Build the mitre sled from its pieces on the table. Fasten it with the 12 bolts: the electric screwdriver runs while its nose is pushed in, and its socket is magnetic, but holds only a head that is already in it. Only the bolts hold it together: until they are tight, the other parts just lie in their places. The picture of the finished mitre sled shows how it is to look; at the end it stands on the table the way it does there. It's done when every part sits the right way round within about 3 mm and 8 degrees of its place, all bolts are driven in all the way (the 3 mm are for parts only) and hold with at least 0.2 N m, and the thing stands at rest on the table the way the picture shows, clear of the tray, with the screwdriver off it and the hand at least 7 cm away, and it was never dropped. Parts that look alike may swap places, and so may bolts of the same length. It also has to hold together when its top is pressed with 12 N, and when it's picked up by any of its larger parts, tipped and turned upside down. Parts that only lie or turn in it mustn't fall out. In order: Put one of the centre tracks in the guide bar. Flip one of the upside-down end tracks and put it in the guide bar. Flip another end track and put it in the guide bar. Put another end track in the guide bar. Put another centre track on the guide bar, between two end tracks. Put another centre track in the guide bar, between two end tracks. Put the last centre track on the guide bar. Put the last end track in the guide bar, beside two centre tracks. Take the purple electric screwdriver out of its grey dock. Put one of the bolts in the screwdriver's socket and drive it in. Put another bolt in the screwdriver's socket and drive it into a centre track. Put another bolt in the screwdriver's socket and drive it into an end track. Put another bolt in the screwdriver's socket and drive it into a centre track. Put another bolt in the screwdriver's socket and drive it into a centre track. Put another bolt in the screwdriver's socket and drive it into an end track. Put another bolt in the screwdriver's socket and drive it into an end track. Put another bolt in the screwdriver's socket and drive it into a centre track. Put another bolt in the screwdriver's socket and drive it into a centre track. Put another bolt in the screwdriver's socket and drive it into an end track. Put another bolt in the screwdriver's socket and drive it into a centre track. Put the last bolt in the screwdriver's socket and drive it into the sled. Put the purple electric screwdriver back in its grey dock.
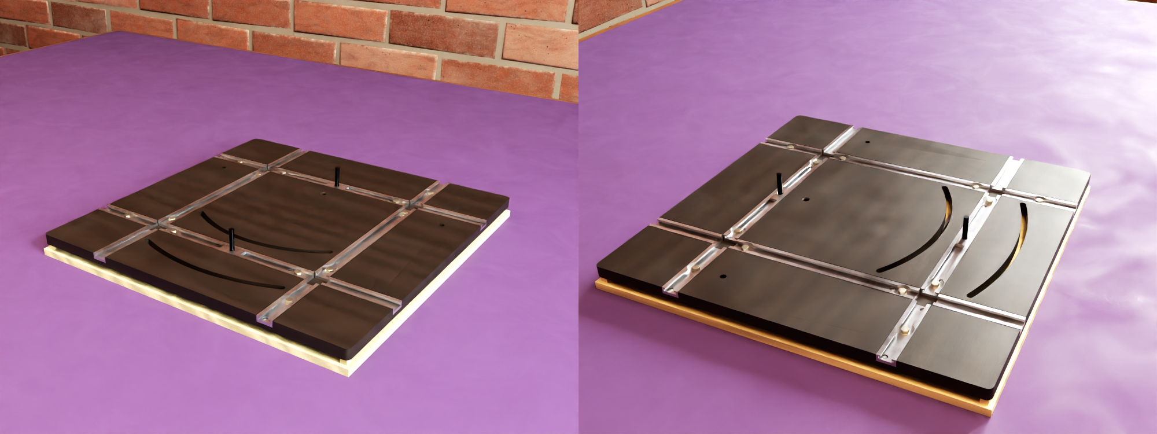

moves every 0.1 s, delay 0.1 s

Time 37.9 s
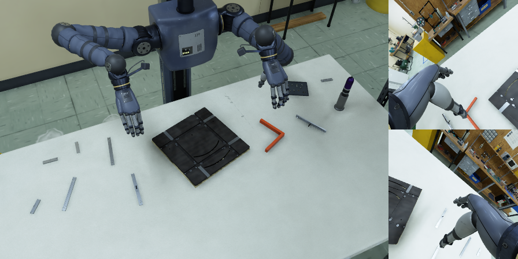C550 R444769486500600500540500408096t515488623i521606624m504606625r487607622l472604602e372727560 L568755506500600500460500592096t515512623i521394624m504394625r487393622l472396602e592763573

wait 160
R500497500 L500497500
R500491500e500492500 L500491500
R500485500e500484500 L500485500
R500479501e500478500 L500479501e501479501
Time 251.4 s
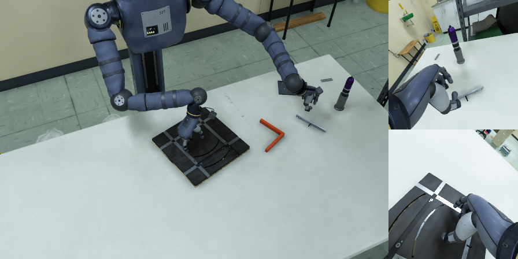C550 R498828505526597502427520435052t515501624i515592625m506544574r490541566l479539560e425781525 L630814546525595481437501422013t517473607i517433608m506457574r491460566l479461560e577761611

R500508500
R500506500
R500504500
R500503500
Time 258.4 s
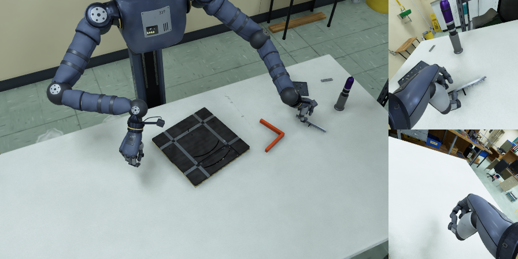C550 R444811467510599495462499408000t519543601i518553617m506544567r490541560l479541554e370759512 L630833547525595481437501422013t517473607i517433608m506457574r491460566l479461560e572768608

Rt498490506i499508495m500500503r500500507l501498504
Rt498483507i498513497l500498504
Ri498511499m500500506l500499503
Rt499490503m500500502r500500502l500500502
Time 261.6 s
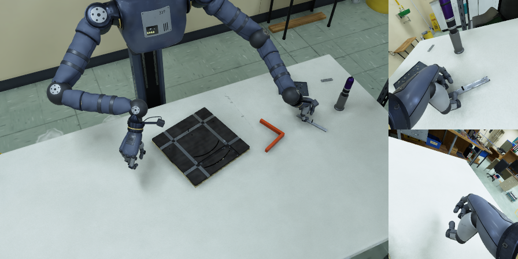C550 R444811467510599495462499408013t517527606i517567608m506543574r490540566l479539559e370759512 L632836550525595481437501423013t517473607i517433608m506457574r491460566l479461560e573768610

L499497498
hold
L500500500
hold
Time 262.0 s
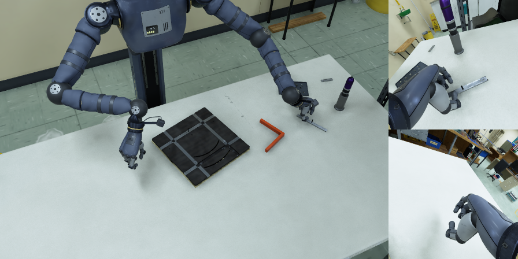C550 R444811467510599495462499408013t517527606i517567608m506543574r490540566l479539559e370759512 L632835550525595481437501423013t517473607i517433608m506457574r491460566l479461560e573767610

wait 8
L501501499
L504503497501500499500
L507506493502500498500
L510510490503500498500
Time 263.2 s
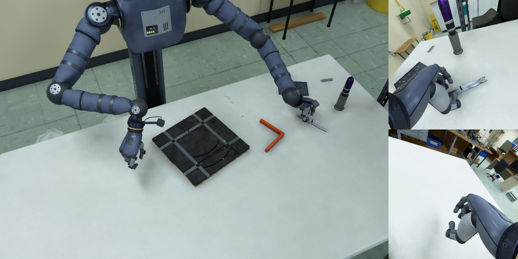C550 R444811467510599495462499408013t517527606i517567608m506543574r490540566l479539559e370759512 L634837548526595482437503423013t517473607i517433608m506457574r491460566l479461560e572768606

L511511490503500498500
L508511493503500498500
L504508496
L501506499
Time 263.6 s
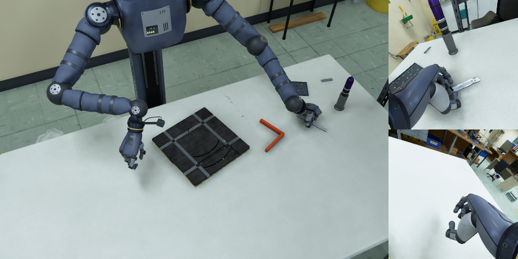C550 R444811467510599495462499408013t517527606i517567608m506543574r490540566l479539559e370759512 L637841545528595486437507423013t517473607i517433608m506457574r491460566l479461560e568768595

L500503501500500499500
L499502501
hold
hold
Lt499500501i500501500
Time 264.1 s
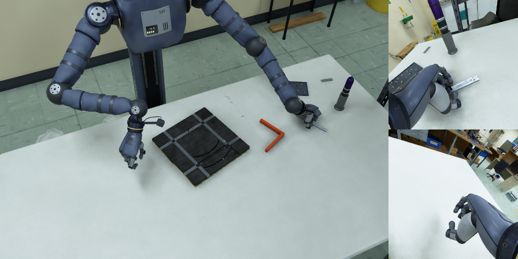C550 R444811467510599495462499408013t517527606i517567608m506543574r490540566l479539559e370759512 L637841545529595486437507423012t518472606i517434608m506457574r491460566l479461560e567768595

Lt499499500i500502499
Lt500497499i501504498m500500499r499500499l500500499
Lt500494498i501506497m500500497r500500497l500500497
Lt500494498r500500497l501500497
Lt500495499i501504499m500500497r500500497
Lt500497500m500500497r500500497l501499497
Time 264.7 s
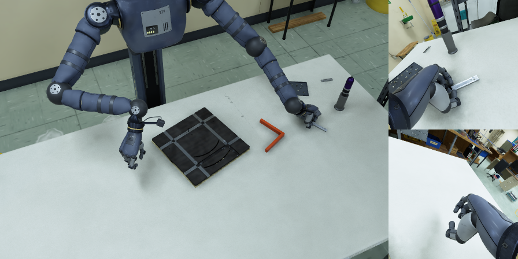C550 R444811467510599495462499408013t517527606i517567608m506543574r490540566l479539559e370759512 L637842545528595486437507423004t518467604i518440605m507457571r490460563l479461557e567768595

L500500500t500497500i500502500m500500497r500500497
Li500503500m500500497r500500497
Lt500497499m500500497r500499497l500500498
Lt500496499i501505499m500500497l500500498
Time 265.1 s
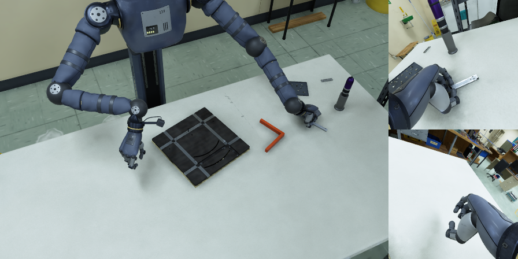C550 R444811467510599495462499408013t517527606i517567608m506543574r490540566l479539559e370759512 L637842545529595486437507423002t518466605i518440606m507457568r490460560l479460554e567768595

Lt500495499m500500497r500499498l500500498
Li501505498m500500497r499499498l500499498
Lt500494498m500499498
Li501506498r499499499
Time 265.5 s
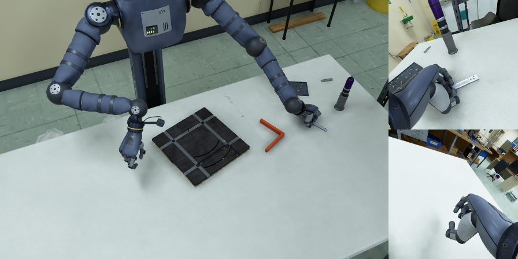C550 R444811467510599495462499408013t517527606i517567608m506543574r490540566l479539559e370759512 L637842545529595486437507423002t518466606i519441607m507456564r490459557l479459552e567768595

Lm500499499r500498499l500499499
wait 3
L500499500
L500494500
L497484499500502500500
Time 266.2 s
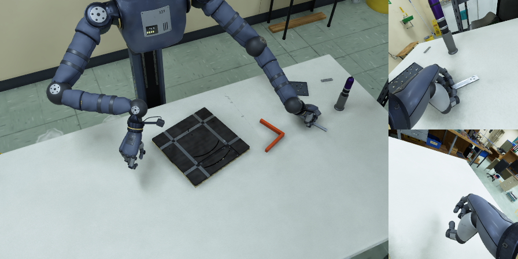C550 R444811467510599495462499408013t517527606i517567608m506543574r490540566l479539559e370759512 L637841545529595486437507423002t518466606i519441608m507455563r490457556l478458551e568768596

L492474497500504500500
L484465493500507500500
L478462490499510501500
L472464489499512501500e514490523
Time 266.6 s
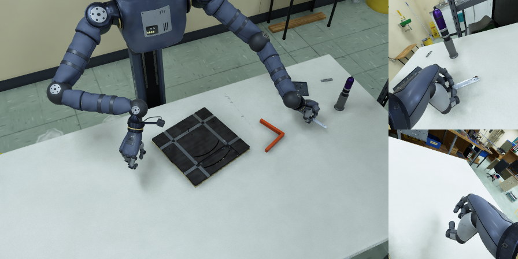C550 R444811467510599495462499408013t517527606i517567608m506543574r490540566l479539559e370759512 L632829543528595483431507428002t518466606i519441608m507455563r490457556l478458551e573766607

L468469488500513501500
L465480486500515501500
L462490485500517501500
L461496484500518501500
